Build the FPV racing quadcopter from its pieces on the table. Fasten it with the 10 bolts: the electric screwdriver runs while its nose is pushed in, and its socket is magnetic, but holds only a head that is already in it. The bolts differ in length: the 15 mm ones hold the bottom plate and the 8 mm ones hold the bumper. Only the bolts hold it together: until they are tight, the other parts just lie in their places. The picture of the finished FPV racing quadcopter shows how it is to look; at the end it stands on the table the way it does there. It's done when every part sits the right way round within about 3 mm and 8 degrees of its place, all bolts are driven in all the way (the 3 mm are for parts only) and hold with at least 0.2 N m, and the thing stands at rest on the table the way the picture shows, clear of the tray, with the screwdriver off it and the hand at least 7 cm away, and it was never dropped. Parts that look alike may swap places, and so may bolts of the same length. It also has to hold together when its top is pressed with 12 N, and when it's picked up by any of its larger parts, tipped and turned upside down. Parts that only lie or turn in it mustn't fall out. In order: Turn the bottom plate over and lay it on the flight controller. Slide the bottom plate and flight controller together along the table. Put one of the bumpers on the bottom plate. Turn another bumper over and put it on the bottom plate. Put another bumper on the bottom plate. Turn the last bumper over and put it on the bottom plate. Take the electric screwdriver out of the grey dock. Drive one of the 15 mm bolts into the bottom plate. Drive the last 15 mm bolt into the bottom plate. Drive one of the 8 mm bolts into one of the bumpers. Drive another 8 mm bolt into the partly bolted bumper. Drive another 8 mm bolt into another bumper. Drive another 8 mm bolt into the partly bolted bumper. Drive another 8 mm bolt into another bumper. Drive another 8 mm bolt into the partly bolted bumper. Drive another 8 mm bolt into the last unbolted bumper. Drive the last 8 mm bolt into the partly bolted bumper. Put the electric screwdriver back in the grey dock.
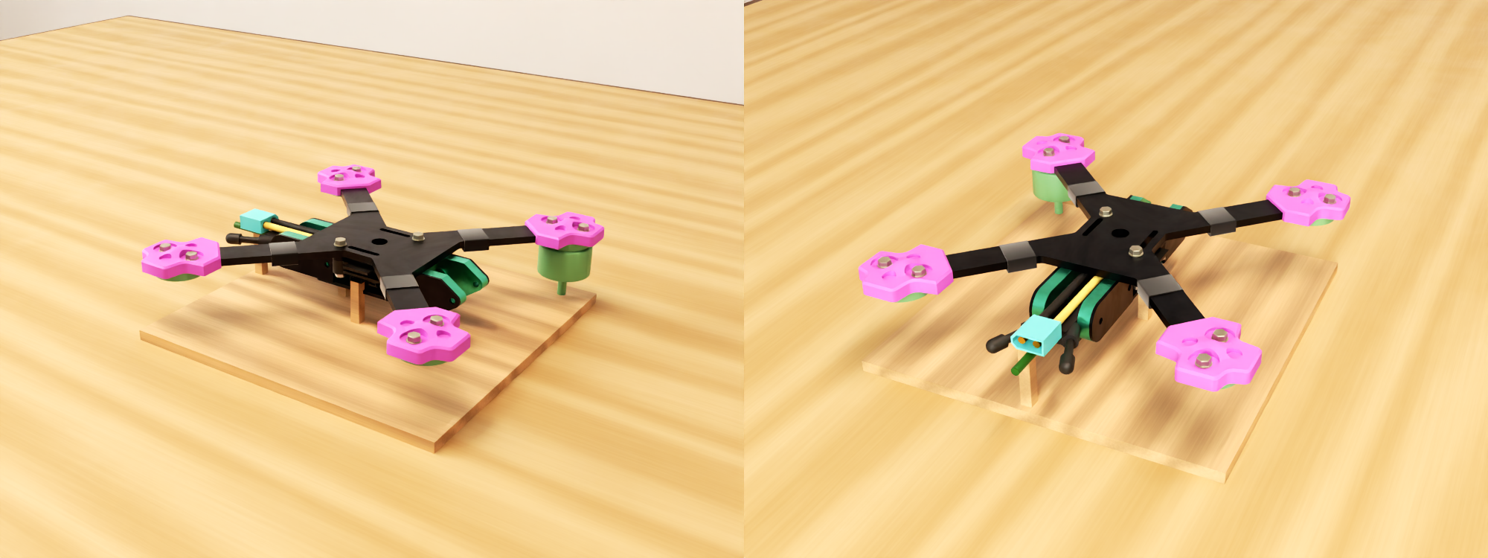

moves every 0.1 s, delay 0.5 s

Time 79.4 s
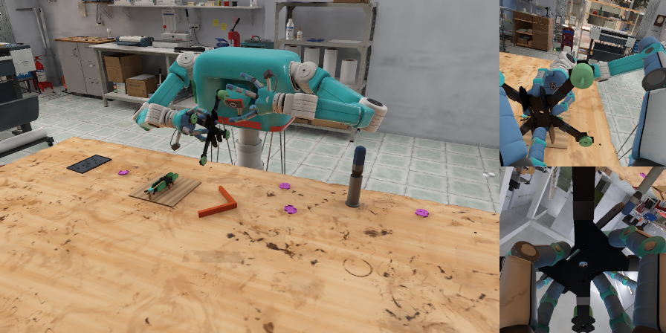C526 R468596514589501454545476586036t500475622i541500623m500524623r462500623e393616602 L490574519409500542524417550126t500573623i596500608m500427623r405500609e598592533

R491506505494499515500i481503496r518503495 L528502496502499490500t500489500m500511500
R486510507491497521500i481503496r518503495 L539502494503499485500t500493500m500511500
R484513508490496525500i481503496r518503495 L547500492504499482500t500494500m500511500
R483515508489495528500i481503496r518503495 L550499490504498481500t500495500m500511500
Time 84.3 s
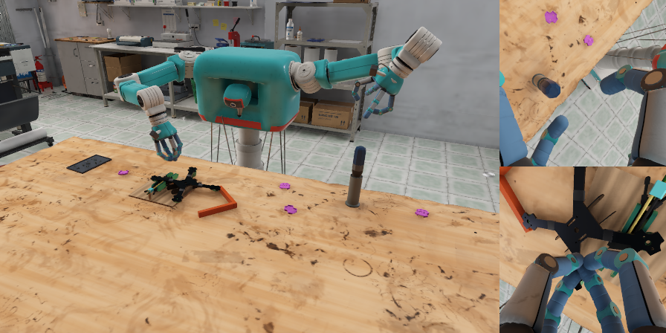C526 R434629526529595486437530571000t500493623i510500618m500500621r490500618e381584596 L583576501449583523419444520048t500531612i596500608m500469611r405500609e620552557

Rm500485490
hold
hold
Rr507500497
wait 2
Ri495500498
hold
Rt500514492
Rr507500496
hold
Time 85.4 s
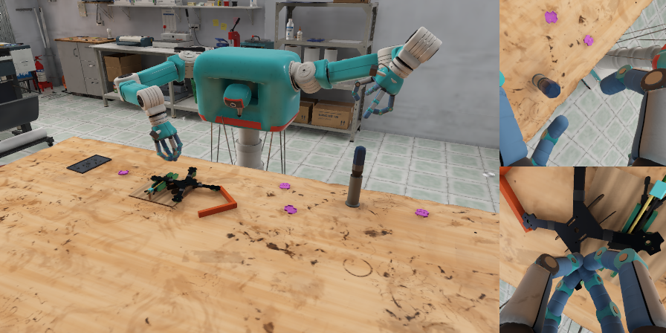C526 R434629526529595486437530571000t500492623i510500617m500500621r491500619e381584596 L583576501449583523419444520048t500531612i596500608m500469611r405500609e620552557

hold
hold
hold
hold
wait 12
